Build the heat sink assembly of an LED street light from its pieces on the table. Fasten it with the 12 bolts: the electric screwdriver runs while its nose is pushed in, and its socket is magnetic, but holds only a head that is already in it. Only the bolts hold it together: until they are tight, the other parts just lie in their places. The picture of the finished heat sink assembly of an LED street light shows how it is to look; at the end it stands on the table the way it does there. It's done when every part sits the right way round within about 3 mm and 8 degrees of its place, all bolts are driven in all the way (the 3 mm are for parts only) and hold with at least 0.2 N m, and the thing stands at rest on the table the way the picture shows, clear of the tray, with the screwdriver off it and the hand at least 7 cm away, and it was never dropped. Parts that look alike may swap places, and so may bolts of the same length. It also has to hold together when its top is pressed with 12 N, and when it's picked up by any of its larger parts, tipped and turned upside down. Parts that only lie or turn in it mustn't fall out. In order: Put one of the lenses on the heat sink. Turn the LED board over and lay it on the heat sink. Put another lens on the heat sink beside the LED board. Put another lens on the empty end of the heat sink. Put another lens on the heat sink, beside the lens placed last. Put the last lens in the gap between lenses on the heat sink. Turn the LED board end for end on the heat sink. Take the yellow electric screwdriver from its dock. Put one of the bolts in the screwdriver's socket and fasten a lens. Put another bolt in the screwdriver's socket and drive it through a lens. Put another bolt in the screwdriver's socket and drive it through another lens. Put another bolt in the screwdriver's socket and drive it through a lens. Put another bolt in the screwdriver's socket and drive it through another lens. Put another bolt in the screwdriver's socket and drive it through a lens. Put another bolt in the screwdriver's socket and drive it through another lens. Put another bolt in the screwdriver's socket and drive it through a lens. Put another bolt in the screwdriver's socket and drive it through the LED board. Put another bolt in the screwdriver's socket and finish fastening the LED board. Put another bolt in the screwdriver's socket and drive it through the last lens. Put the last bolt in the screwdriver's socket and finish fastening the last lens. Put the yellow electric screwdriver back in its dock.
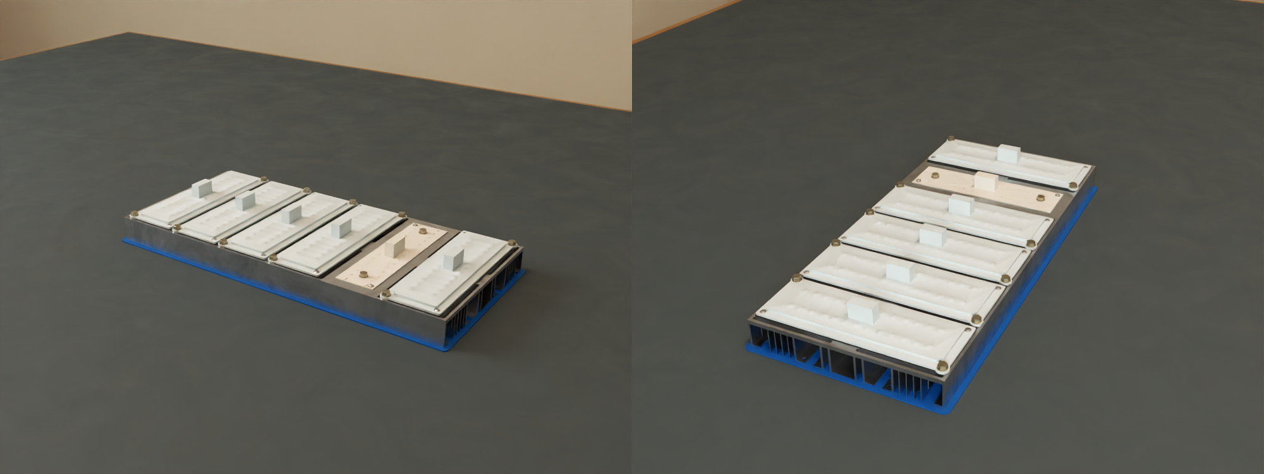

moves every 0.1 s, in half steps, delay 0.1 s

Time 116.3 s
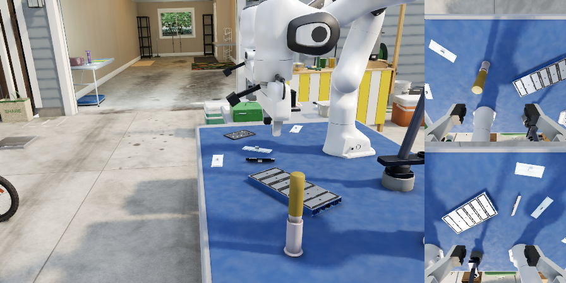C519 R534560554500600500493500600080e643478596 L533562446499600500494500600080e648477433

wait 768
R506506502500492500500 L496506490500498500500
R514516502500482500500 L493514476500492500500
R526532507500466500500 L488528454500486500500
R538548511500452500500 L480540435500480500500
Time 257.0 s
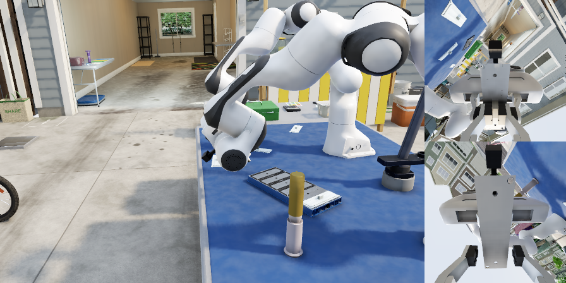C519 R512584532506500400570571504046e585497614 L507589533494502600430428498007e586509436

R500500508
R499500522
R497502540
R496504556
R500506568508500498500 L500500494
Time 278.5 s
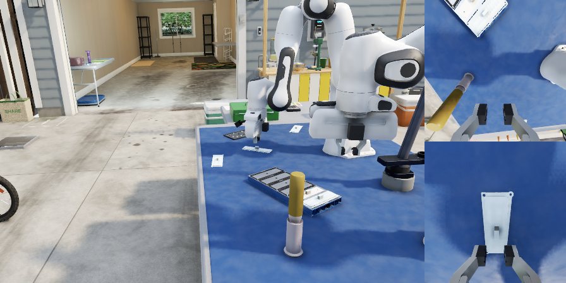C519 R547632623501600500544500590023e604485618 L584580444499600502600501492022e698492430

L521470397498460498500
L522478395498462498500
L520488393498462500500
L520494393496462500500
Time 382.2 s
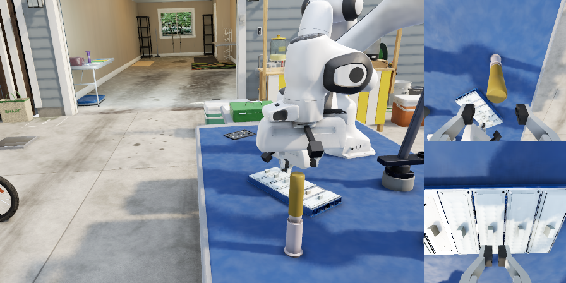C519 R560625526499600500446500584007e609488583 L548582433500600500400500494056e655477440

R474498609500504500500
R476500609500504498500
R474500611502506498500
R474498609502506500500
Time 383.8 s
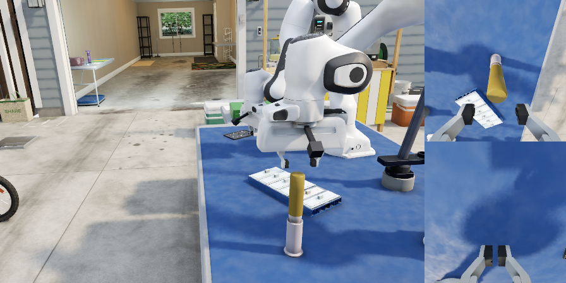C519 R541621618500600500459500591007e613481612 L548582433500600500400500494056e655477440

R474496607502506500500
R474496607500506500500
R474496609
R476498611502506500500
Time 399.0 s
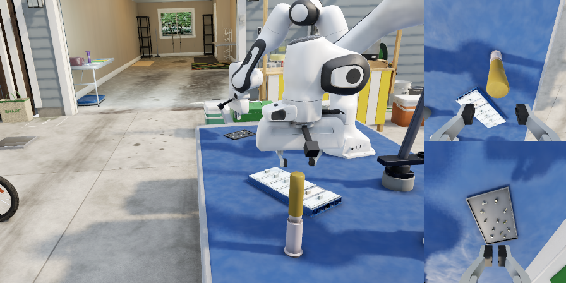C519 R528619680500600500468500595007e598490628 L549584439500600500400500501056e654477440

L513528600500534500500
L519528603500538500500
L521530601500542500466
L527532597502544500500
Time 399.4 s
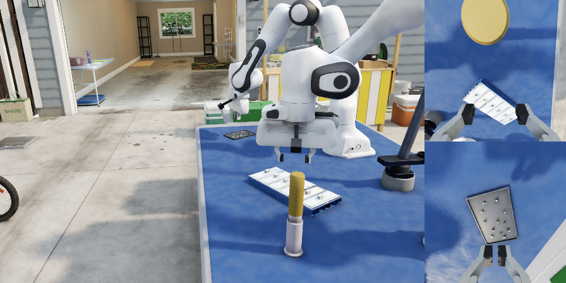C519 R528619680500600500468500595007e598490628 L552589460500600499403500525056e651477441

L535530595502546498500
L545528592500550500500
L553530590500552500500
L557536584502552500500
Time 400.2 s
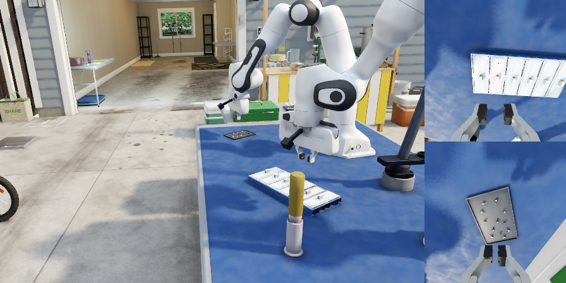C519 R528619680500600500468500595007e598490628 L571606497500600499442501581022e641478445

L512594514
L506576504
L504550498
L500524498
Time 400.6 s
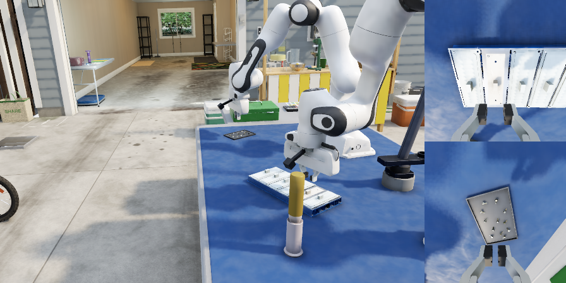C519 R528619680500600500468500595007e598490628 L575624501501600499445501584022e620484447

hold
hold
hold
hold
hold
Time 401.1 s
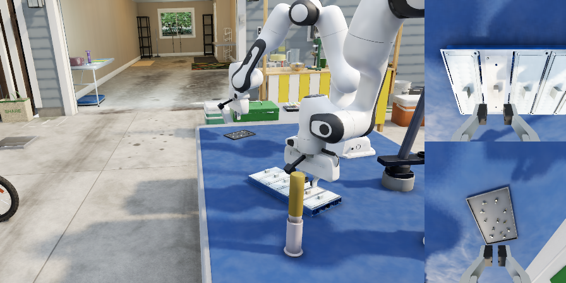C519 R528619680500600500468500595007e598490628 L575627501500600500445501584022e617486447

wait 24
L500508500
L500520500
L502530500
L500532500
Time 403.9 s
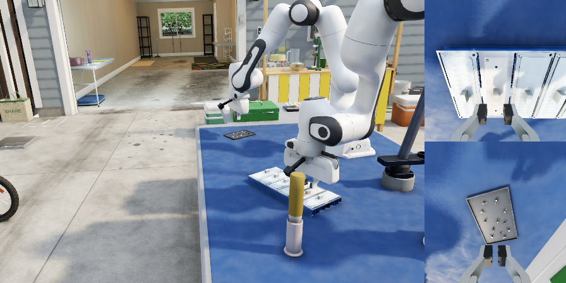C519 R528619680500600500468500595007e598490628 L575630501500600500445501584022e615487448

L500530500
L500522500
L500512500
L500504500
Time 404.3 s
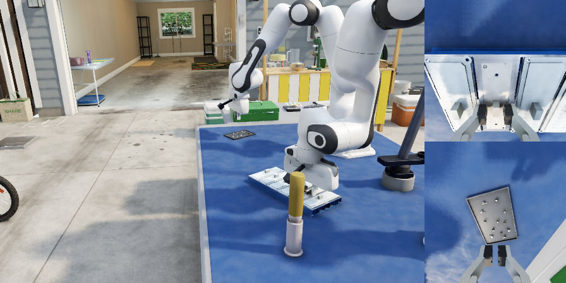C519 R528619680500600500468500595007e598490628 L575636501501600500445501584022e610490451

hold
hold
L500500500500500500497
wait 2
L500500500500500500497
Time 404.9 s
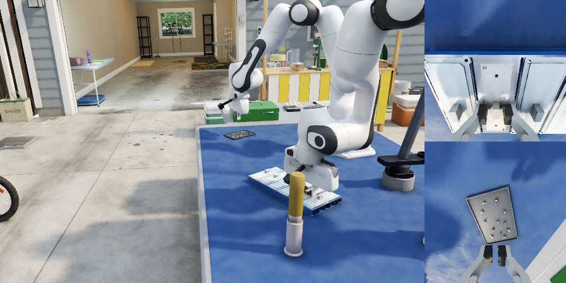C519 R528619680500600500468500595007e598490628 L575636501500600500445501584019e609491451

hold
L500500500500500500497
hold
L500500500500500500497
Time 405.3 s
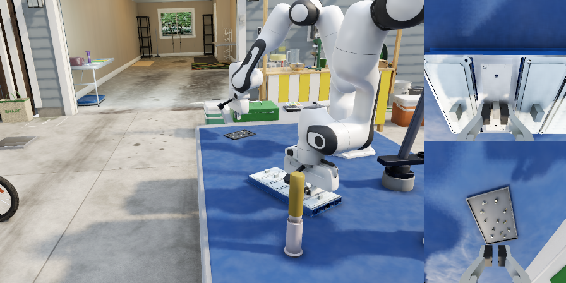C519 R528619680500600500468500595007e598490628 L575636501500600500445500584013e609491451

hold
L500500500500500500497
hold
hold
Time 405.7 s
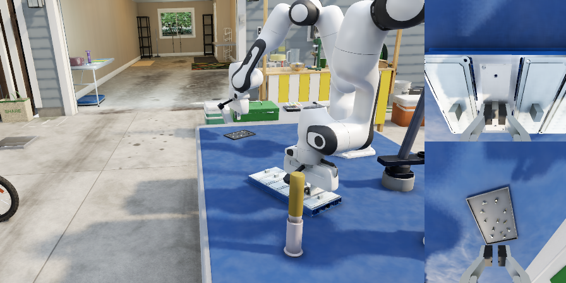C519 R528619680500600500468500595007e598490628 L575636501500600500445500584007e609491451

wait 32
L500498500
L500486500
L500468500
L500446502
L500432502
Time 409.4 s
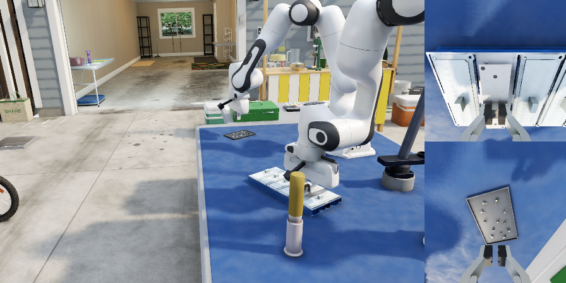C519 R528619680500600500468500595007e598490628 L575631501500600500445500584007e612489450

L500416502
L500402502
L500400502500504500500
L500408500500512500500
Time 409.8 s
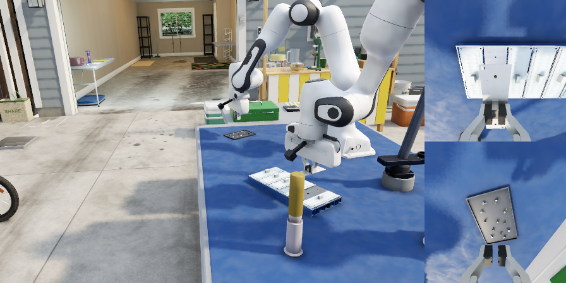C519 R528619680500600500468500595007e598490628 L575613501500600500446500584007e631480446

L500440500500534500500
L500476502498558500500
L500498500498570498500
L500500502500572498500
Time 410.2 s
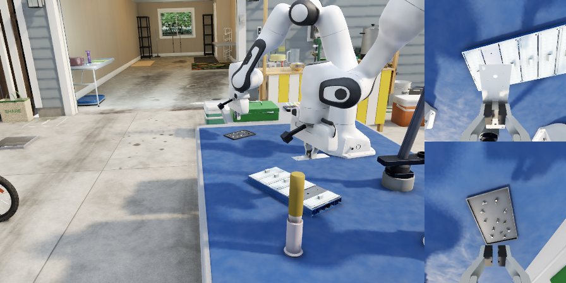C519 R528619680500600500468500595007e598490628 L575603501500600500474500597007e647478445

L498500500500570500500
L500500500500570500500
L500500500500570500500
L500500500500570500500
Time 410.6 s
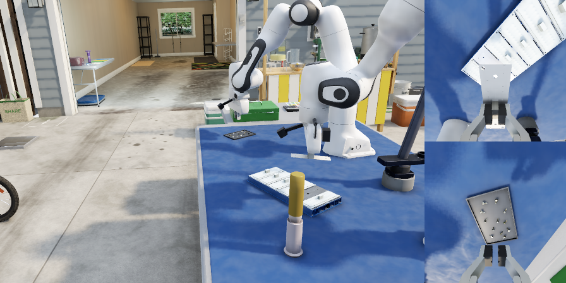C519 R528619680500600500468500595007e598490628 L575603501500600500534500594007e646478445

L500500500500570500500
L500500500500570500500
L500500502500572502500
L498498500500570502500
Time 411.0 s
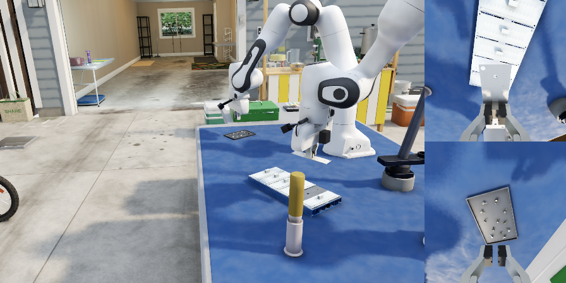C519 R528619680500600500468500595007e598490628 L575603501500600500573500569007e645478444

L500500498498570500500
L500500498498570500500
L500500500500570500500
L500500500500572500500
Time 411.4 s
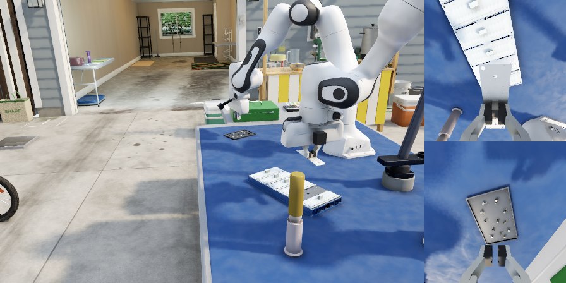C519 R528619680500600500468500595007e598490628 L575603501499600500598501522007e645478444

L500500500500572500500
L500500500500570500500
L500500500500570500500
L500500500500570500500
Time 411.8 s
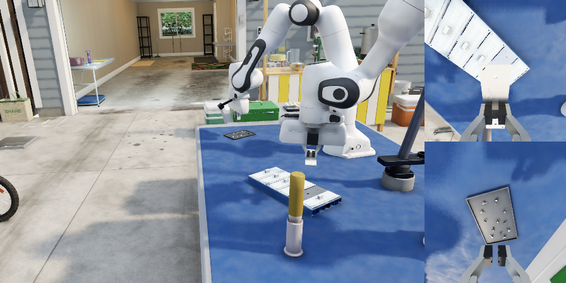C519 R528619680500600500468500595007e598490628 L575603501499600500595501468007e645478443

L500500500500572500500
L498502500498568500500
L500522502498556500500
L500548502500538500500
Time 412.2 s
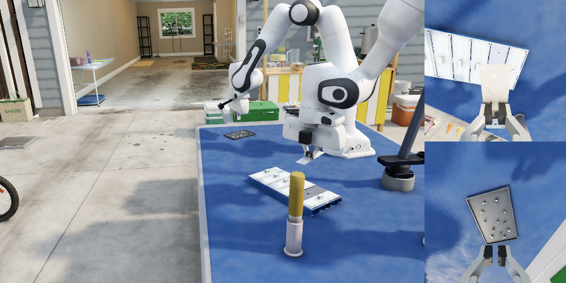C519 R528619680500600500468500595007e598490628 L574604501499600500563501422007e643478444

L502578500500520498500
L502596500
L500598502
L500588502
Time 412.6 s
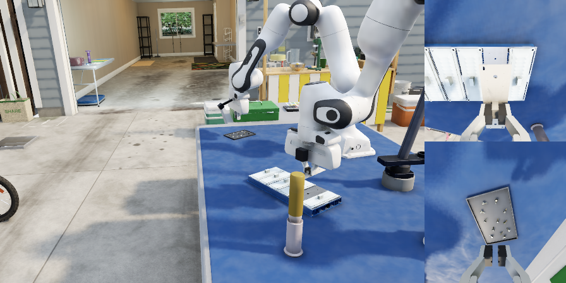C519 R528619680500600500468500595007e598490628 L575620501500600499555500416007e629481448

L500566500
L500542498
L500518500
hold
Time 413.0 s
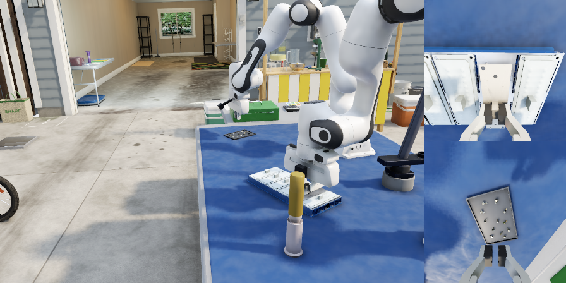C519 R528619680500600500468500595007e598490628 L575633501500600500555500417007e615488453

L500500500
hold
hold
L500500500500502500500
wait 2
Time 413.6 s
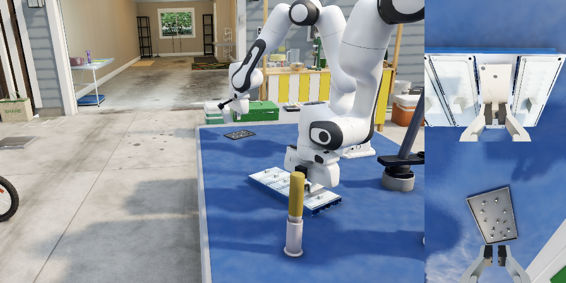C519 R528619680500600500468500595007e598490628 L575633501500600500555500416007e614488453

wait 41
L500502500500500502500
L498508498498498506500
L498512496496498506500
L500510498498500504500
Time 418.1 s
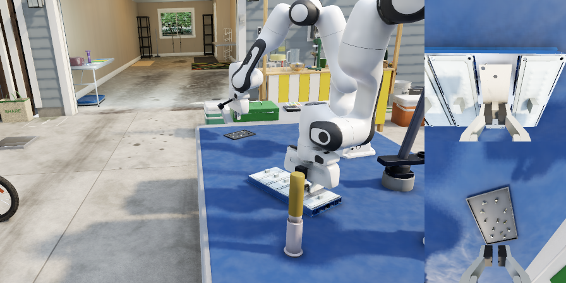C519 R528619680500600500468500595007e598490628 L574634501497600499555501417007e614489455

L500508500
L500506500
L500506500
hold
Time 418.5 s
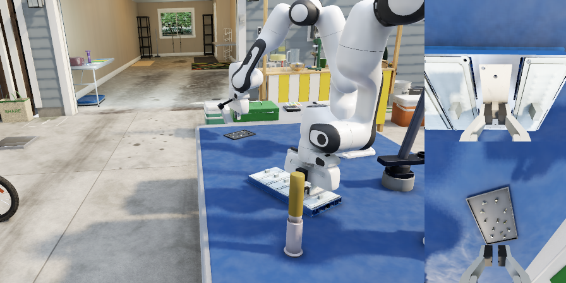C519 R528619680500600500468500595007e598490628 L574635501496600498555501417007e614490456

hold
hold
hold
Le490502490
hold
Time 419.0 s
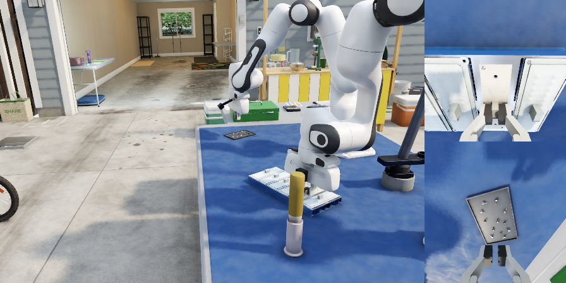C519 R528619680500600500468500595007e598490628 L574636501496600498555501417007e614490457

hold
hold
hold
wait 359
R498504500500502500500 L500502500500500500515
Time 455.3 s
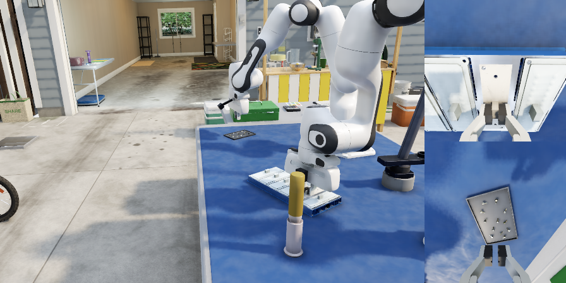C519 R528619680500600500468500595007e598490628 L574636501496600498555501417007e612490455

R494512498500506500500
R488526496500510500500
R480542491500518500500
R474552491500522500500
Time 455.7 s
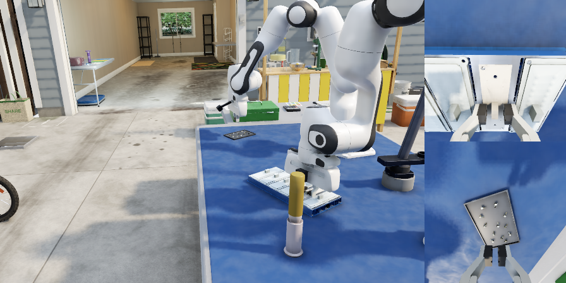C519 R526623679500600500474500596007e595491628 L574636501496600498555501417022e612490455

R474552489500520500500
R480542491500514500500 L500492500
R488530496502510500500 L500478500
R494518500502506500500 L498456500500498500500
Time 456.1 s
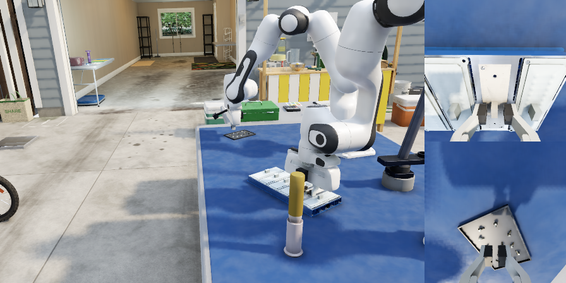C519 R522633677500600500487500599007e587498629 L575635501496600498555501417022e613490455

L500436500500494500500
R500500500500500502500 L502418500500486500500
R500498500 L500404502502480500500
L498394502502476498500
